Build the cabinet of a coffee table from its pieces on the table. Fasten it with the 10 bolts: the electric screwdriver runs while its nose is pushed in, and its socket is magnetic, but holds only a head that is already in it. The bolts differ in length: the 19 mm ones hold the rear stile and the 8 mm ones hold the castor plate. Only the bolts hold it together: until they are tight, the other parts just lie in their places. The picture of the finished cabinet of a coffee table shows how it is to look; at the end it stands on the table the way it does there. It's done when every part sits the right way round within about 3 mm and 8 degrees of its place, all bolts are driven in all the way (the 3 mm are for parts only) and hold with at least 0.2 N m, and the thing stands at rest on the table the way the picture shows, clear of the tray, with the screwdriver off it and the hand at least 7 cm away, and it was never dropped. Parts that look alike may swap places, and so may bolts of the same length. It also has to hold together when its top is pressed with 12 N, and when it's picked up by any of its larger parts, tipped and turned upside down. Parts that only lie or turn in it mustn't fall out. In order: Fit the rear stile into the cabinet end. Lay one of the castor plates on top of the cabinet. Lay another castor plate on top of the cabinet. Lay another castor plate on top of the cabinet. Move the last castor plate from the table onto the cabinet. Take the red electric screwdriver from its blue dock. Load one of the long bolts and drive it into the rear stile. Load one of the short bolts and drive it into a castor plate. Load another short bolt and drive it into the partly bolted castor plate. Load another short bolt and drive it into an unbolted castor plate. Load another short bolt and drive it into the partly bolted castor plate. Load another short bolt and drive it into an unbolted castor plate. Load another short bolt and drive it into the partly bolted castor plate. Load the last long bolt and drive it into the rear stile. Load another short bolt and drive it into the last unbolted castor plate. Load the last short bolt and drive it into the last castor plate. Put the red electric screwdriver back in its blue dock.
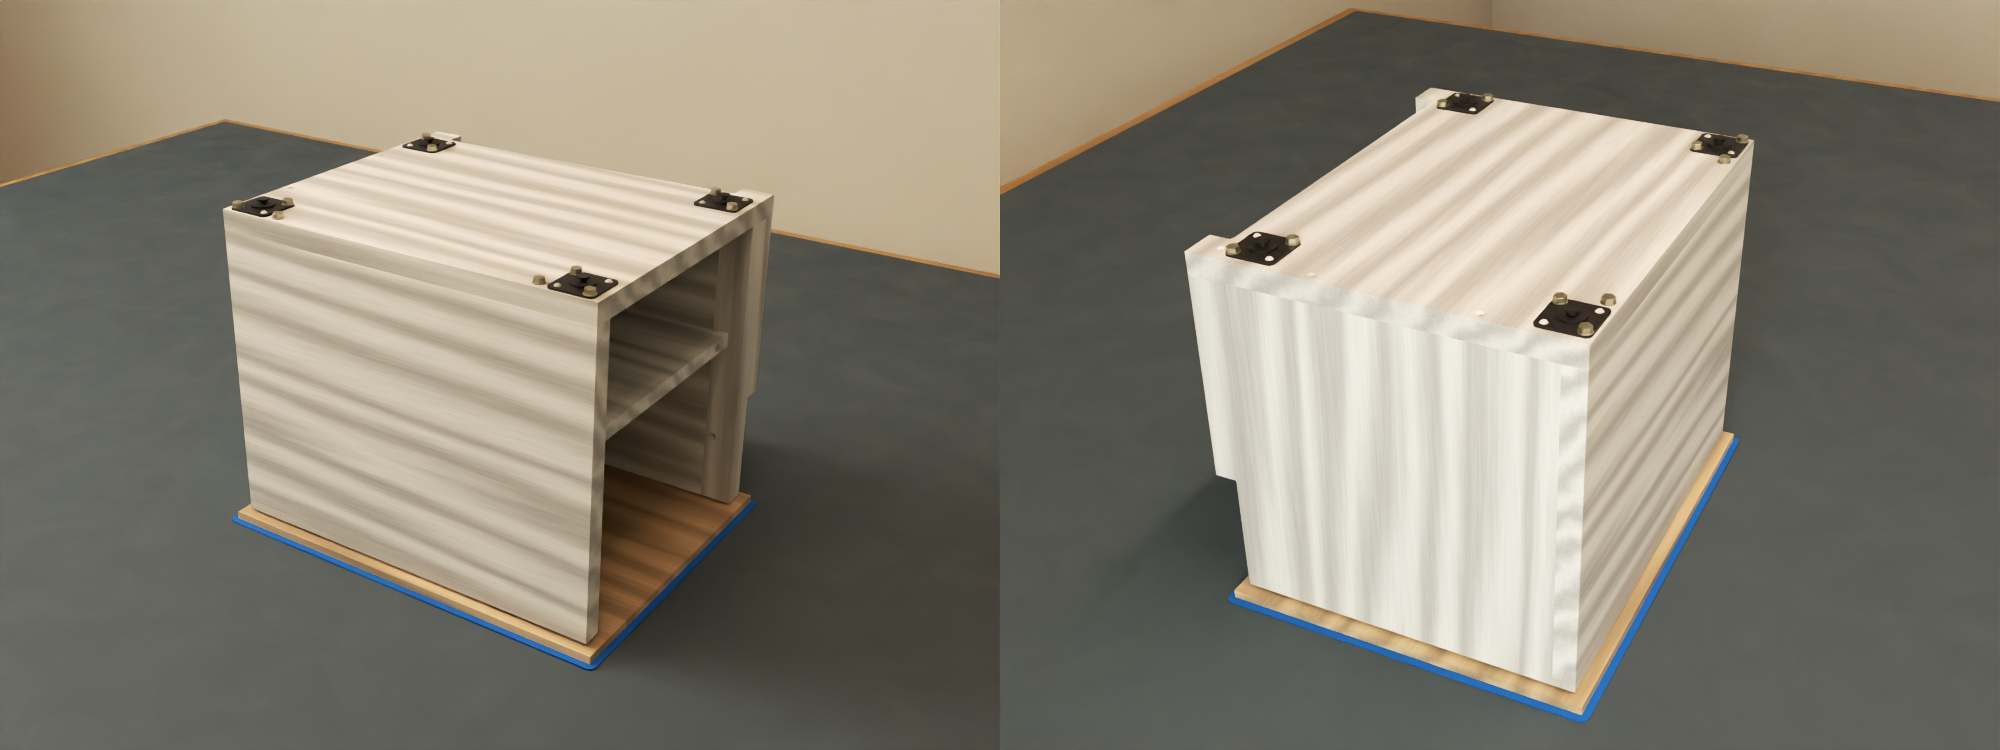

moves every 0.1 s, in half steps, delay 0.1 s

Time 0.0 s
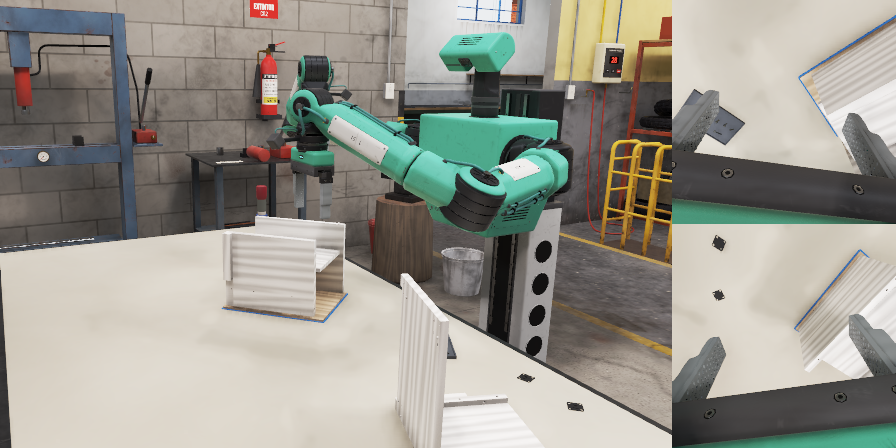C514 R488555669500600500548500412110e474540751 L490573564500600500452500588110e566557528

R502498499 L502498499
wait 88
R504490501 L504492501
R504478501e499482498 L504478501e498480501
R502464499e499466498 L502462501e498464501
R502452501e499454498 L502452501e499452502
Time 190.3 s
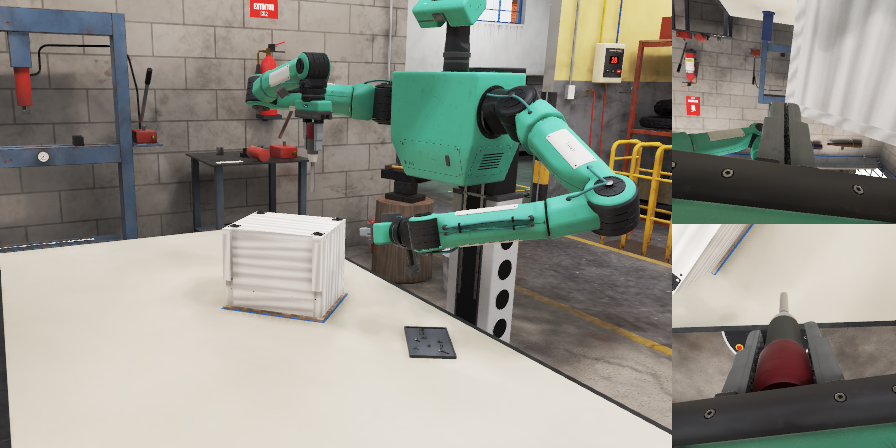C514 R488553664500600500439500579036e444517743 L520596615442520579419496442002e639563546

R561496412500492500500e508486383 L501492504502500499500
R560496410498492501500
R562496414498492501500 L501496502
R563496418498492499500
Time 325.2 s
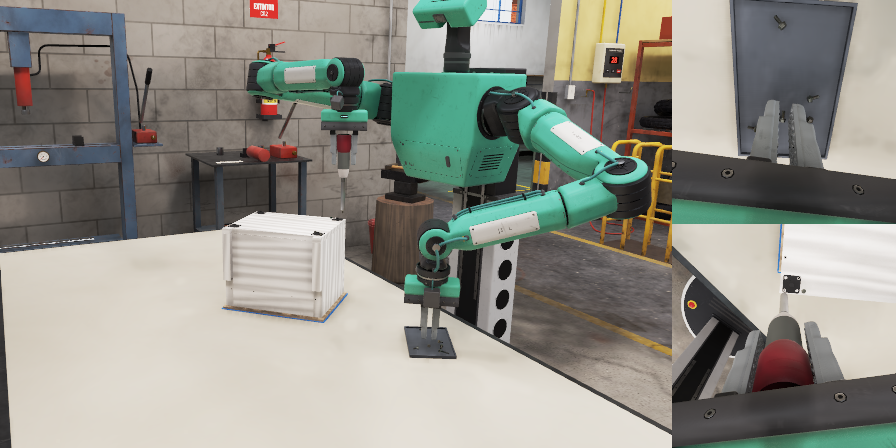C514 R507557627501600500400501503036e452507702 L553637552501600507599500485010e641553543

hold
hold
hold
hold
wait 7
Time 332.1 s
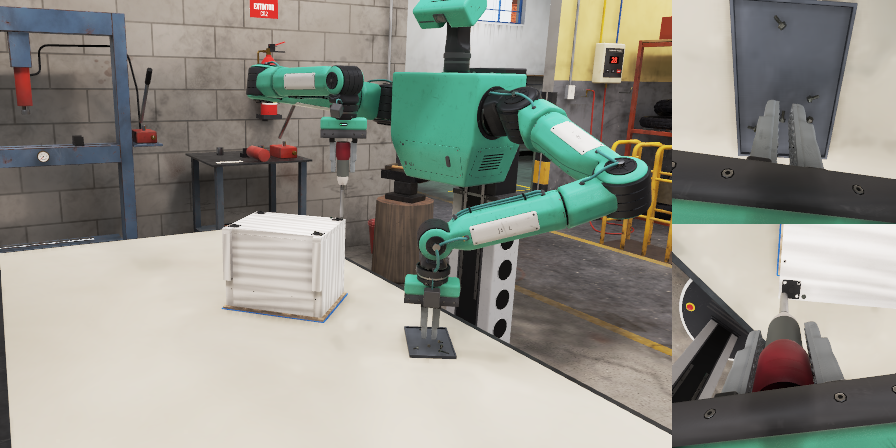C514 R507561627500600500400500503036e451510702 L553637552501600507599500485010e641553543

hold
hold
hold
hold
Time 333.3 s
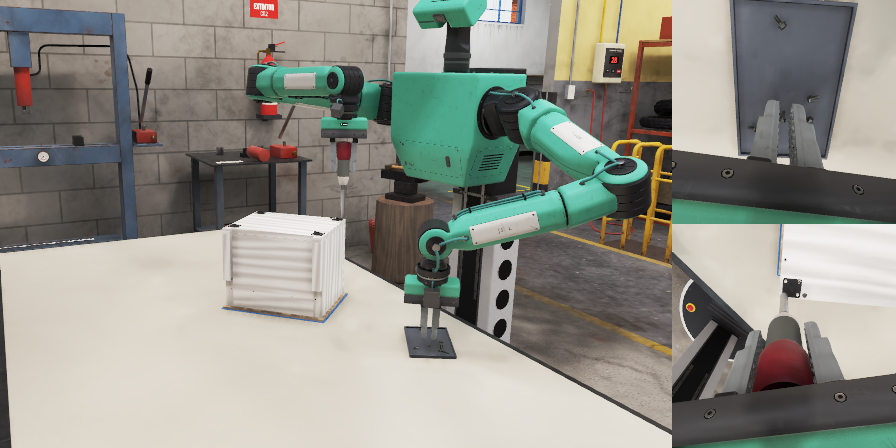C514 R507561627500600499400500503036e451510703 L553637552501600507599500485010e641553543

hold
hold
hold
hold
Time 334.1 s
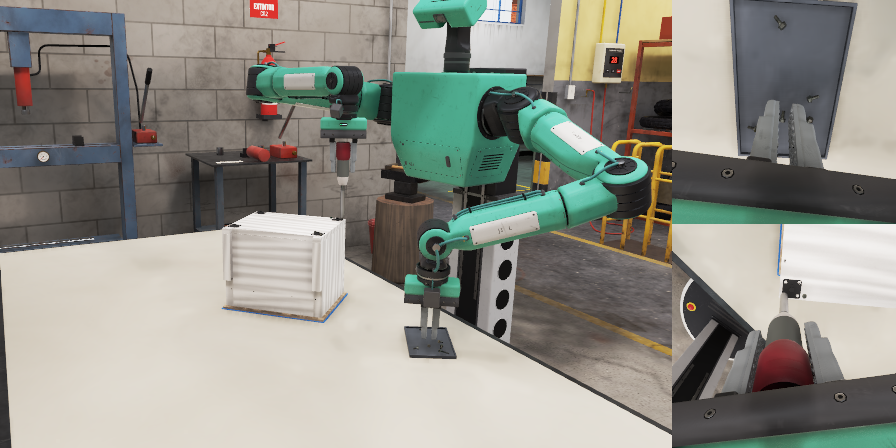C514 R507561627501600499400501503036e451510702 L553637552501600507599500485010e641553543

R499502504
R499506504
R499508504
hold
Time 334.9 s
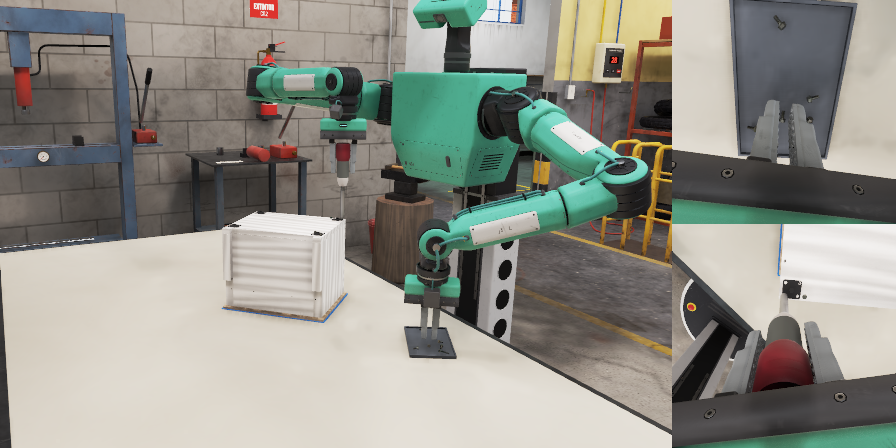C514 R507562627501600499400501503036e451510702 L553637552501600507599500485010e641553543

R499506504 L501504502500504500500
L501508502500506500500
L502512501
L502512501
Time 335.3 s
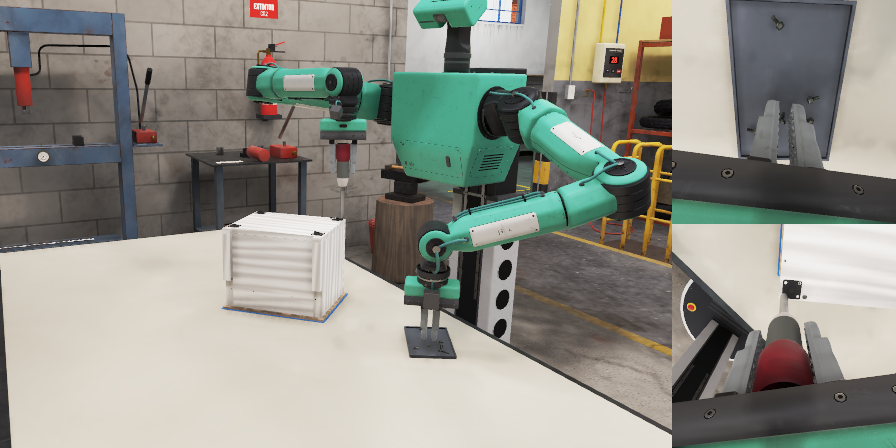C514 R507562627501600499400501503036e451511703 L553639552501600507598500481010e641553543

L501508502498502501500
L501504502
R499506504 L501500502500500500500
hold
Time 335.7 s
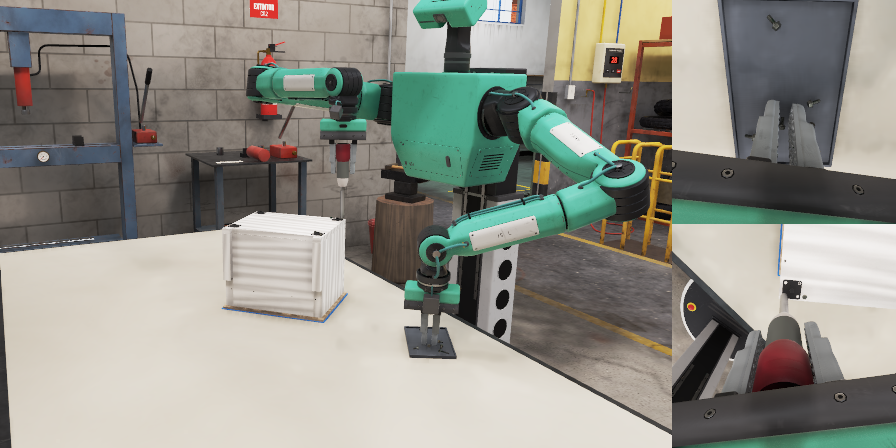C514 R507562627501600499400501503036e451511703 L554641552501600507598501480010e640554543

hold
L501498502500500500503
L501498502500500500503
L501498502500500500503
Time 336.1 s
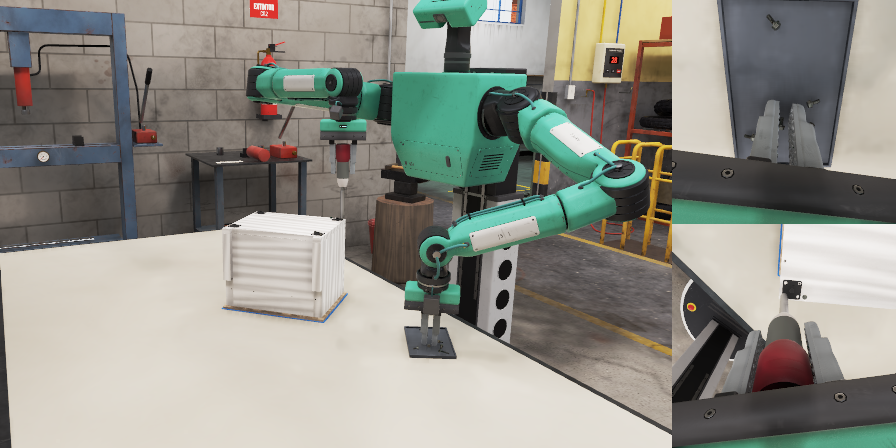C514 R507562627501600499400501503036e451511703 L554641552501600507598501481010e641554543

L501498502500500500494
hold
R499506504
hold
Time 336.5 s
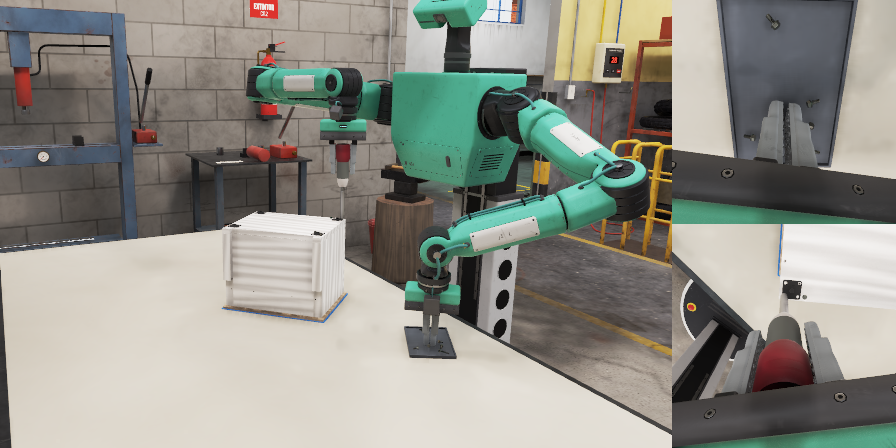C514 R507563627501600499400501503036e451511703 L554641552501600507598501481003e641554543

hold
hold
L498496501
L498496499
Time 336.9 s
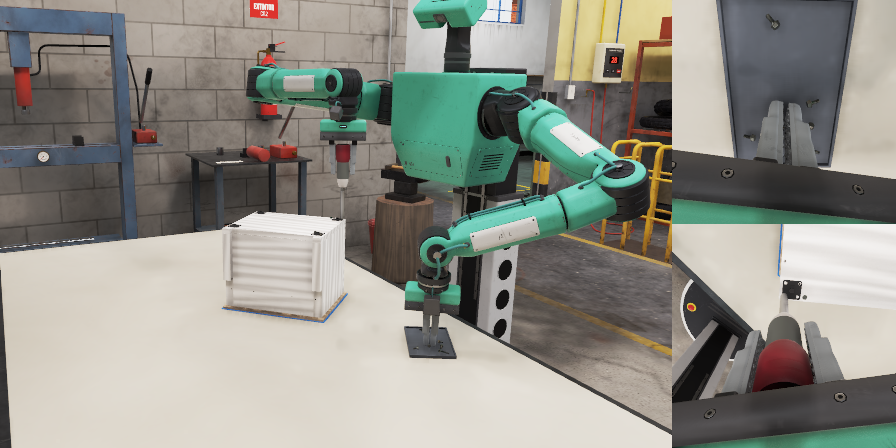C514 R507563627501600499400501503036e451511703 L554641552501600507598501481003e641554543

hold
R499506504 L500498500
L500500500
hold
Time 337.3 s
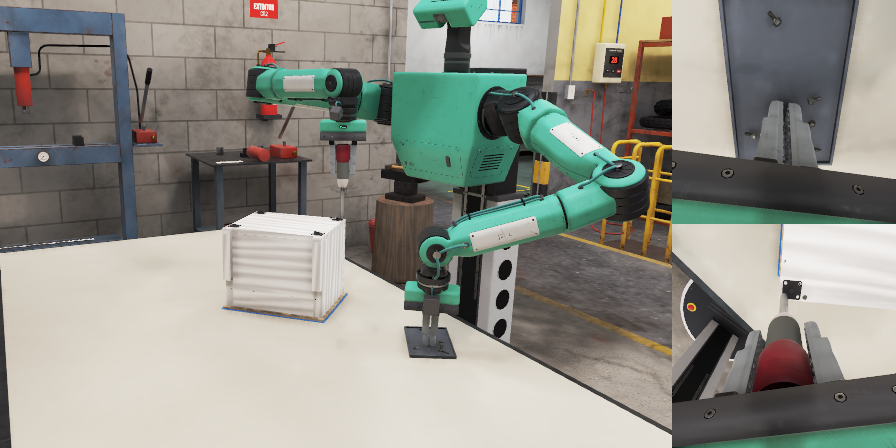C514 R507563627501600499400501503036e451511703 L554641551501600507598501481003e640554543

hold
L500500500498500501495
hold
R499506504 L501498502
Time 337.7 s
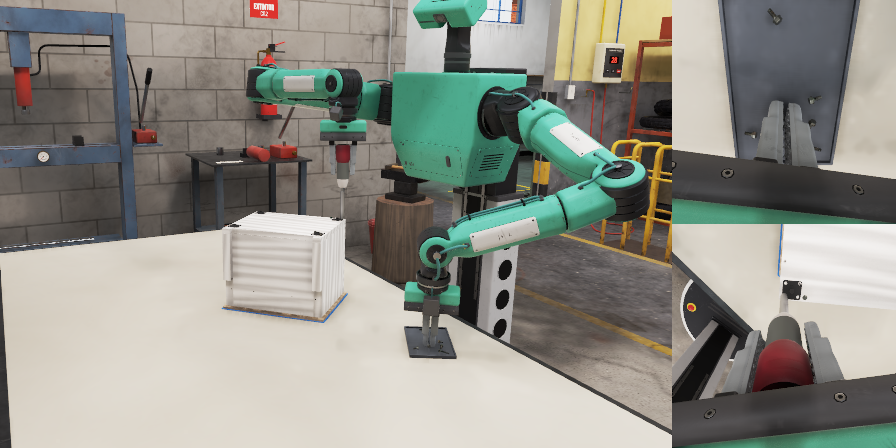C514 R507563627501600499400501502036e451511703 L554641551501600507598501481002e640554543

hold
hold
hold
hold
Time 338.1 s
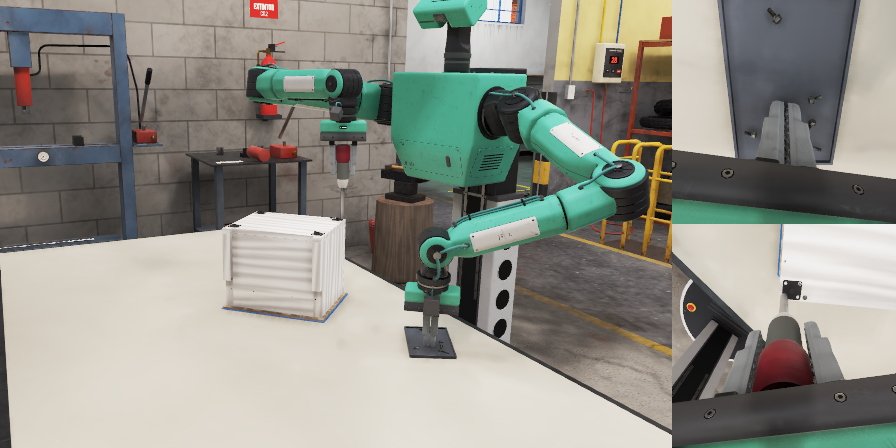C514 R507563627501600499400501503036e451511703 L554641551501600507598501481002e640554543

L501492502
L501486502
L501476502
L499470502
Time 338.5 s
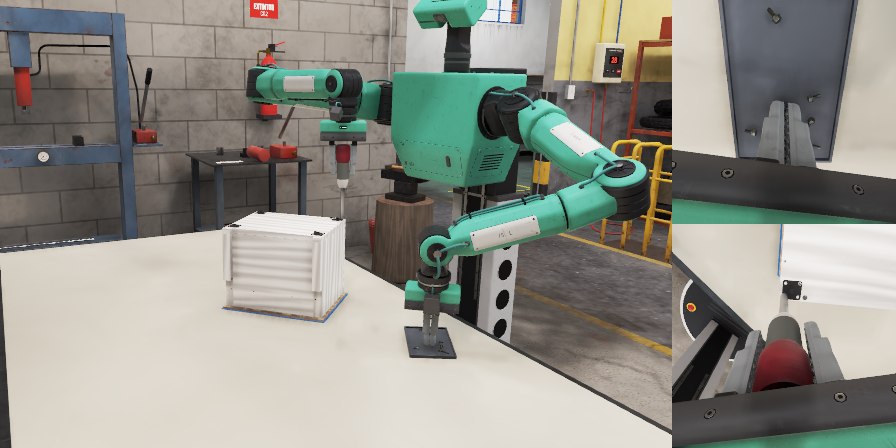C514 R507563627501600499400501503036e451511703 L554639551501600506598501481002e641553543

L499474502
L499482502
L499488502
hold
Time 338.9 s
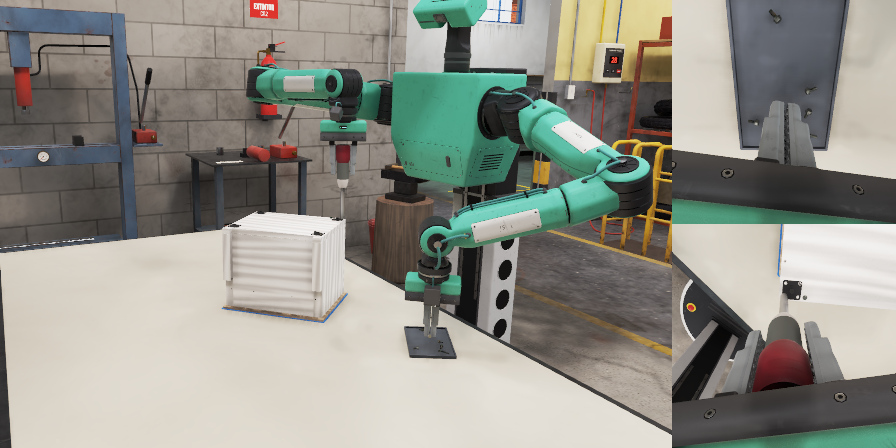C514 R507563627501600499400501503036e451511703 L554635551501600507598501481002e642552543

hold
L501498502
hold
hold
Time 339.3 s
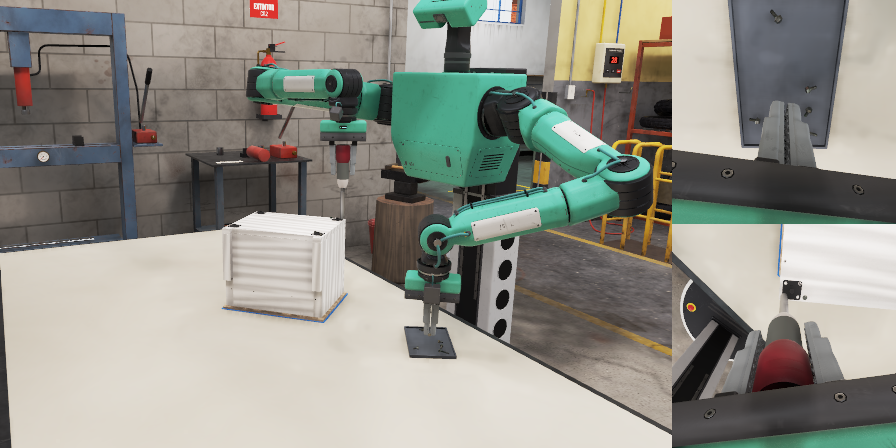C514 R507563627501600499400501503036e451511703 L554635551501600507598501481002e642552543

hold
hold
hold
hold
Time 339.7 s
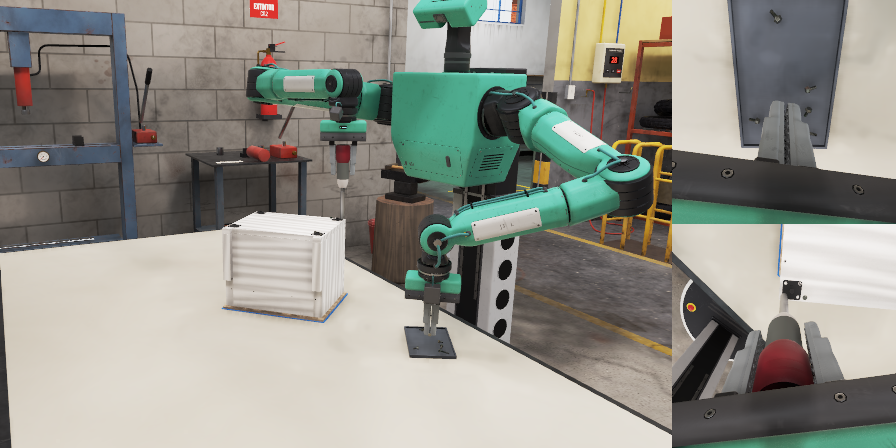C514 R507563627501600499400501503036e451511703 L554635551501600507598501481002e642552543

hold
hold
hold
hold
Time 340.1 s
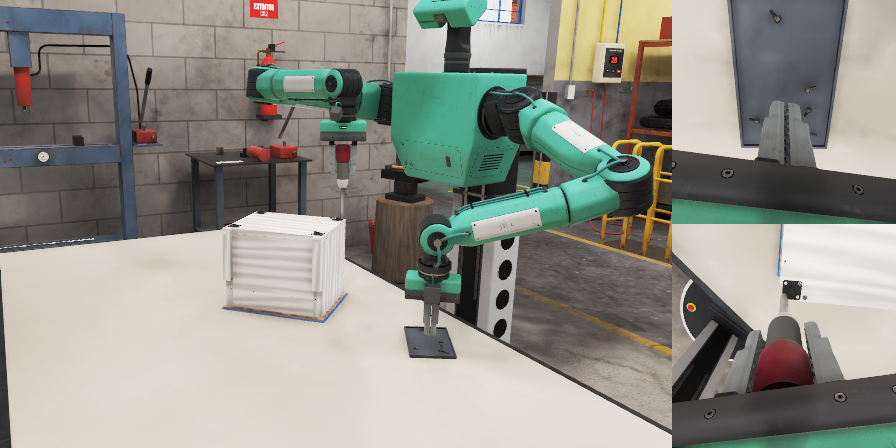C514 R507563627501600499400501503036e451511703 L554635551501600507598501481002e642552543

hold
hold
hold
hold
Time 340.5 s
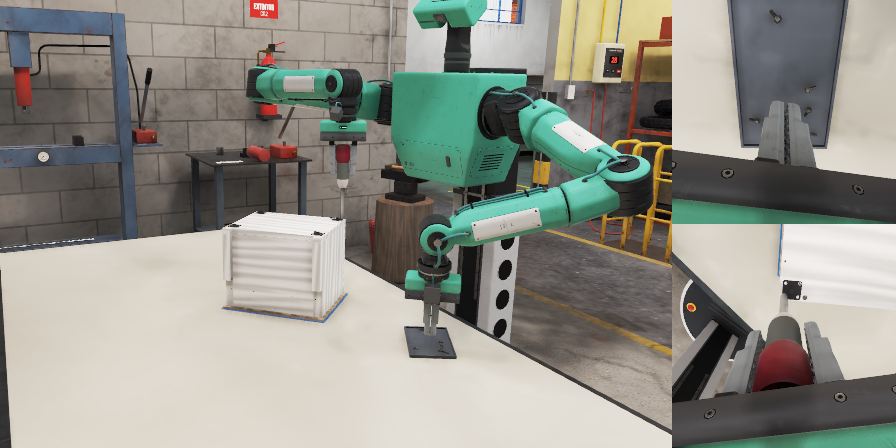C514 R507563627501600499400501503036e451511703 L554635551501600507598501481002e642552543

hold
hold
hold
hold
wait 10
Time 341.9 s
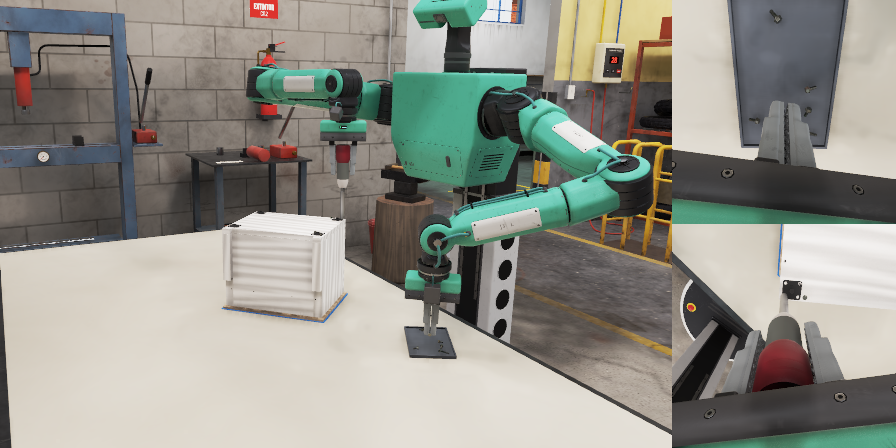C514 R507563627501600499400501503036e451511703 L554635551501600507598501481002e642552543

hold
hold
hold
hold
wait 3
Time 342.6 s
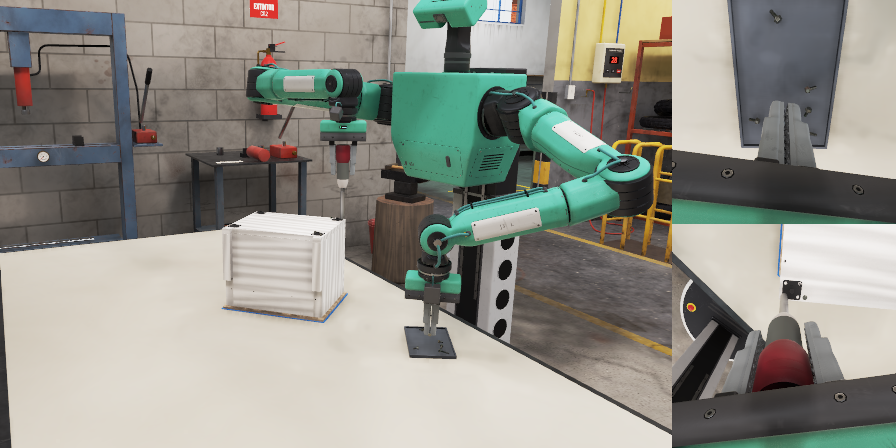C514 R507563627501600499400501503036e451511703 L554635551501600507598501481002e642552543

hold
hold
hold
hold
